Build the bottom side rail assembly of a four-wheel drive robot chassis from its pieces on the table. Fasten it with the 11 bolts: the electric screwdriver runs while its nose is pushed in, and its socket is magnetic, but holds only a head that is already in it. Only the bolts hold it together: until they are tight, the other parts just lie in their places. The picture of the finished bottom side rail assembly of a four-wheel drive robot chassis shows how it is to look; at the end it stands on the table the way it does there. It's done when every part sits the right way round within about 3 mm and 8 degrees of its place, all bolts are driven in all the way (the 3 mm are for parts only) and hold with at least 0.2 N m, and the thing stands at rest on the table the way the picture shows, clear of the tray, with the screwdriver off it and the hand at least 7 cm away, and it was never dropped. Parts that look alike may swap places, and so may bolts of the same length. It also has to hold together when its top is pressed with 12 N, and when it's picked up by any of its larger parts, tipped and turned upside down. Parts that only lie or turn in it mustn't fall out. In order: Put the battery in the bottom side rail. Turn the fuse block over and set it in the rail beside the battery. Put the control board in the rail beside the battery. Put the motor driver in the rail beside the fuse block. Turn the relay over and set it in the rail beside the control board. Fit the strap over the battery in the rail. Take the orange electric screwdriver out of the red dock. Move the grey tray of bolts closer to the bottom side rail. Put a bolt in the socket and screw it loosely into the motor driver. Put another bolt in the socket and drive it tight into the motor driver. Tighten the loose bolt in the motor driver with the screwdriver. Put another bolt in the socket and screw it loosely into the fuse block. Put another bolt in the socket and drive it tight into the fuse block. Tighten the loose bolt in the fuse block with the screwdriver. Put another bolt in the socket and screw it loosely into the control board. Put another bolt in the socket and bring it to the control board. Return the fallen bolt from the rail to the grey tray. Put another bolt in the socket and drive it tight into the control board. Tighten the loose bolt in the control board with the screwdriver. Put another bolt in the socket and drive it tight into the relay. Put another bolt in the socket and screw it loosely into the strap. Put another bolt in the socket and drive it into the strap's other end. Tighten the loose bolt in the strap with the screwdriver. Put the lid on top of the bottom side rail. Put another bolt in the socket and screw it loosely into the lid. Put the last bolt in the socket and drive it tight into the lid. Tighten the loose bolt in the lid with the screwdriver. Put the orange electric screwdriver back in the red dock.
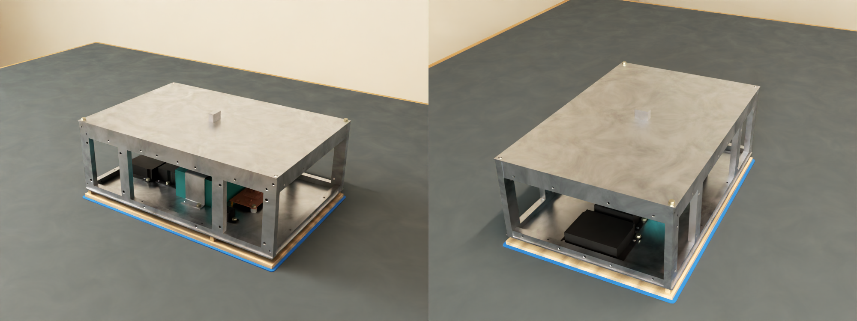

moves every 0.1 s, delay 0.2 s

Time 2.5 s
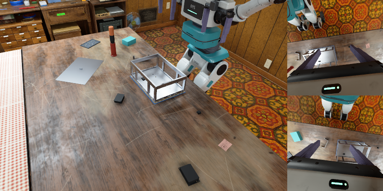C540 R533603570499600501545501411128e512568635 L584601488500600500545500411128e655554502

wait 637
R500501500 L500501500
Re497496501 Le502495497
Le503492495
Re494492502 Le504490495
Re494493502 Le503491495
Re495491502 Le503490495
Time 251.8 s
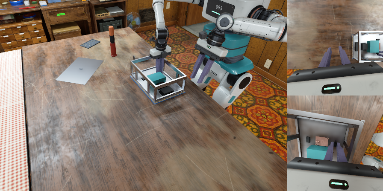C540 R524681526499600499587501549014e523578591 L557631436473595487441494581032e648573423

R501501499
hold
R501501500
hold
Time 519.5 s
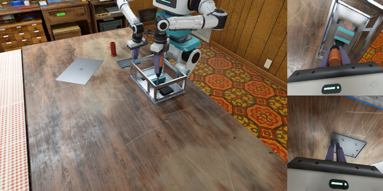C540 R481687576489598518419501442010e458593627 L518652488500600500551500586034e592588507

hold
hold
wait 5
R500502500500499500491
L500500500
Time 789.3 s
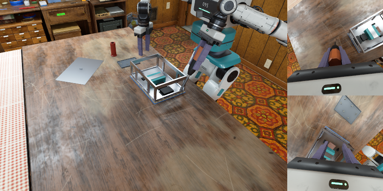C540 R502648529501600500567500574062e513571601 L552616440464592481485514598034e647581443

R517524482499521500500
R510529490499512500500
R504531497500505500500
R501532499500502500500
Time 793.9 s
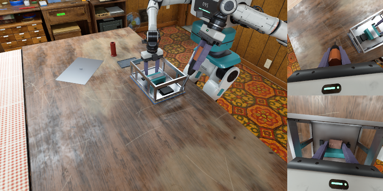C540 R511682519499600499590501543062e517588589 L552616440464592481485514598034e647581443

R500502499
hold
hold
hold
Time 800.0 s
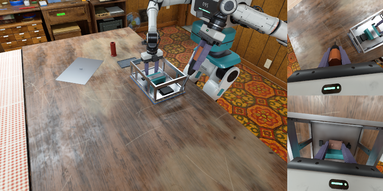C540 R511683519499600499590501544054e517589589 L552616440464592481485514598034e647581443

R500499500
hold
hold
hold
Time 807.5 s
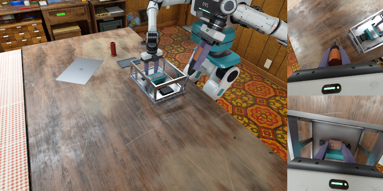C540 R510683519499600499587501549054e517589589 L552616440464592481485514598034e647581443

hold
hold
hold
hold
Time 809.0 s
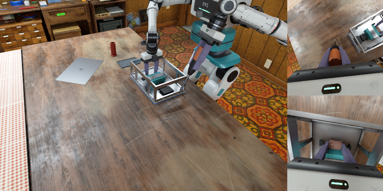C540 R510683519499600499587501549064e517589589 L552616440464592481485514598034e647581443

hold
hold
hold
hold
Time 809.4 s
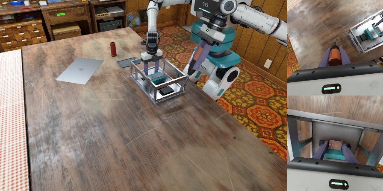C540 R510684519499600499587501549062e517589589 L552616440464592481485514598034e647581443

R500500501500500500497
hold
hold
R500500500500500500507
hold
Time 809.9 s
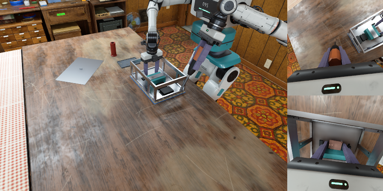C540 R510684519499600499587501549065e517589589 L552616440464592481485514598034e647581443

hold
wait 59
R500499500499500500504
hold
R500500500
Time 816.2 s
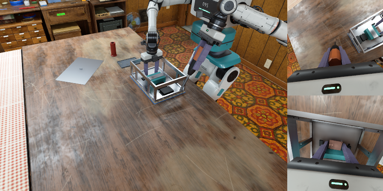C540 R510684519499600499587501549062e517589589 L552616440464592481485514598034e647581443

hold
hold
R500500501
hold
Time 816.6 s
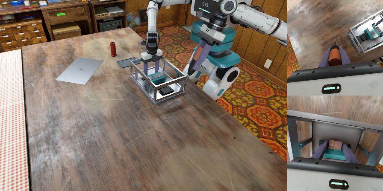C540 R510684519499600499587501549066e517589589 L552616440464592481485514598034e647581443

R498500502
R497500503
R498500503
R498500503
R497500503
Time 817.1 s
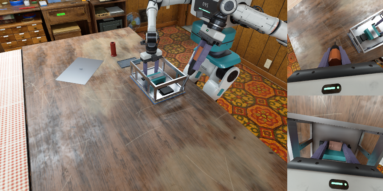C540 R510684520499600499587501549066e516589590 L552616440464592481485514598034e647581443

R496500504
R496500504
R496500504
R497500504
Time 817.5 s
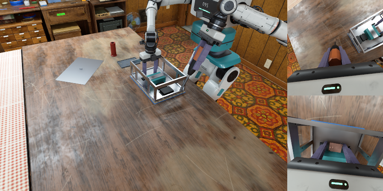C540 R508684522499600499587501549066e515589591 L552616440464592481485514598034e647581443

R497499503
R498499502
hold
hold
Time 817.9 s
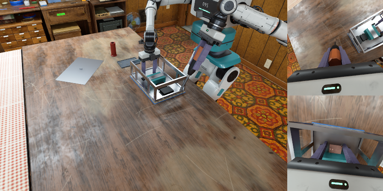C540 R507684523500600499587501549067e515588592 L552616440464592481485514598034e647581443

hold
R500500500
R501500501
R502500501
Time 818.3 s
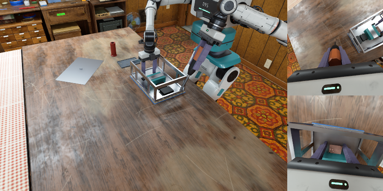C540 R507684523500600499587501549067e515588593 L552616440464592481485514598034e647581443

R502500501
R502500501
hold
hold
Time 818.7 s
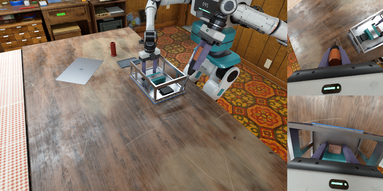C540 R507684524499600499587501549066e514588593 L552616440464592481485514598034e647581443

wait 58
R500498500
R500494501
R500487501
R500478500
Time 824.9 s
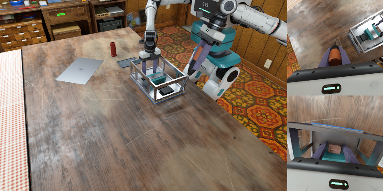C540 R508683524499600499587501549066e514588593 L552616440464592481485514598034e647581443

R500469500
R500461501
R500457504500500500495
R495458512
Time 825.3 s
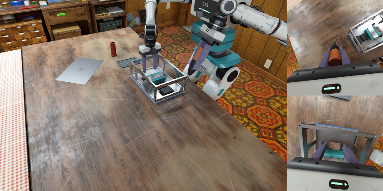C540 R508670524499600498587501549066e514580596 L552616440464592482485514598034e647581443

R490465522500500499477
R484479533
R480492539499501499482
R479500541499501499500
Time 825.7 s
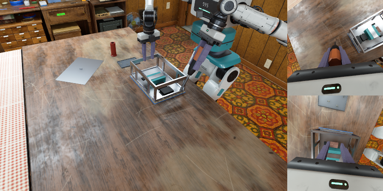C540 R504655533500600498587501549043e511572606 L552616440464592482485514598034e647581443

R480503542499500499486
R480504542499500499500e496499540
R480504542499501499496
R481503542499501499500
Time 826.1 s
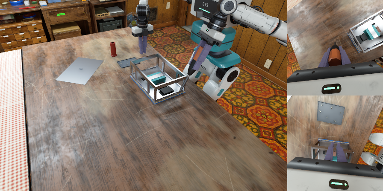C540 R496656549501600496588502548014e509572621 L552616440464592482485514598034e647581443

R481504543
R479506542499501499500
R480512538
R485525528
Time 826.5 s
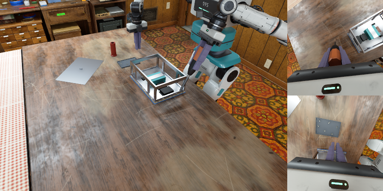C540 R486658569502600493588501547008e509573642 L552616440464592482485514598034e647580443

R492535517500500500500
R497538507
R500532501
R500522499
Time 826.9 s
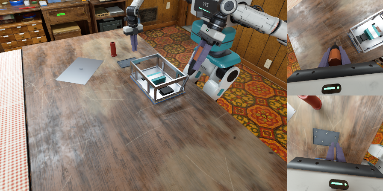C540 R482671578503600493589501546008e509580646 L552616440464592481485514598034e647580443

R500512499
R500505500
hold
hold
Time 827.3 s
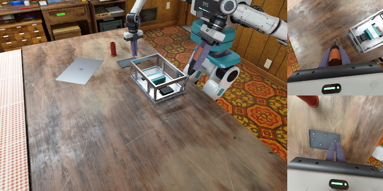C540 R482678577503600493589501547008e508583645 L552616440464592481485514598034e647580443

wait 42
R500504500
R500508499
R501513499e499503495
R501516498
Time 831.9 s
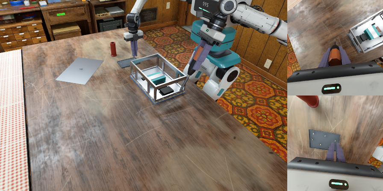C540 R482679577502600493589501546008e508584645 L552616440464592481485514598034e647580443

R500513498
R500509500
R500507500
R500506500
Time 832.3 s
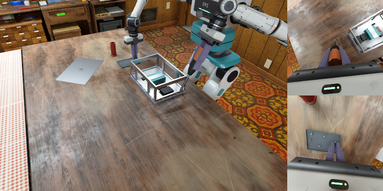C540 R482685577503600493589501546008e508586643 L552616440464592481485514598034e647581443

R500505500
R500504500500501500500
hold
R501502500
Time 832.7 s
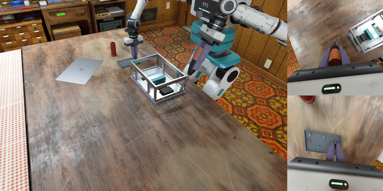C540 R482687577502600493589501546008e508587642 L552616440464592481485514598034e647581443

hold
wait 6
R501502500500500500492
hold
hold
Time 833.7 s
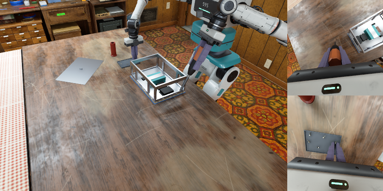C540 R482687577502600493589501546008e508587642 L552616440464592481485514598034e647581443

hold
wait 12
R500500500 L499499502
R500496500 L496499507501501500500
R500490500499499500500 L492498514502503499500
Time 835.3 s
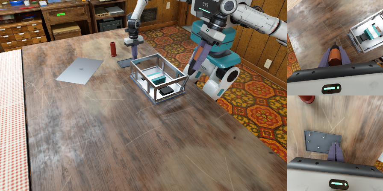C540 R482687577502600493589501546002e508587642 L552616440464592481485514598034e647581443

R500482500 L485498523502505499500
R500477499498493500500 L479499532503506499500
R498479498495479500500 L475499539505508498500
R496483497492467502500 L472498543505509498500e467491502
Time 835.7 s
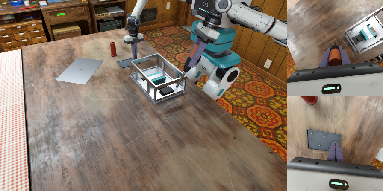C540 R482682576502600492588502548002e508585643 L547616447465592486491511599034e643580443

R496486496490462504500 L471497544505509499500
R497487495489462505500 L472496544505509500500
R497488496489462506500 L472497543506509500500
R497488497489461507500 L471498544506509499500
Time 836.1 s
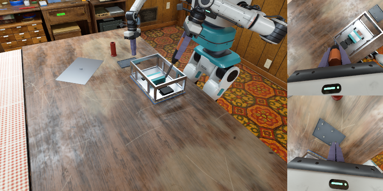C540 R480674575504598482555513582002e509584649 L535615466466594498504504600034e628576444

R497488497488461509500 L472499545505509499500e465495512
R497487496488462510500 L473499545505509500500
R497487496488463511500 L474498544506508501500
R497487496488464513500e504502511 L473498544506508501500
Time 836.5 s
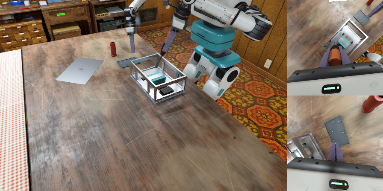C540 R479669573508595468499532595002e511586655 L523615485469594510518496598034e612575449

R496488497488464514500 L472498545506509501500
R496487496487464515500 L472497545506509501500
R496488497487465516500 L472498544505509501500
R496487497487465518500 L472497544505509501500
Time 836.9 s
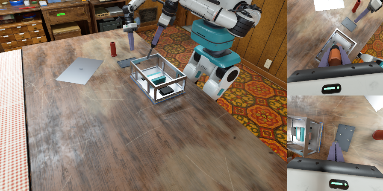C540 R477663571510590457445541572002e513588660 L511615505470593523530487594034e598574456

R497486497487466519500 L472497545506508501500
R497485496487467520500 L472497545506508502500
R496486496487468521500 L472498544506508502500
R496487496487469521500 L474498542506508502500
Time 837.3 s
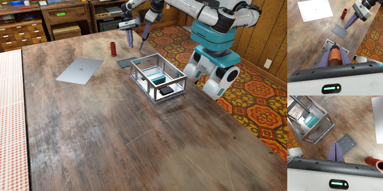C540 R476656570512582444406527519002e516592665 L497614527474590535544478587034e580576471

R497488497488472520500 L476498537505507502500
R498490498490478517500 L481497530504505502500
R499493498493486512500 L487497520503503502500
R499496498496492507500 L493497510502502502500
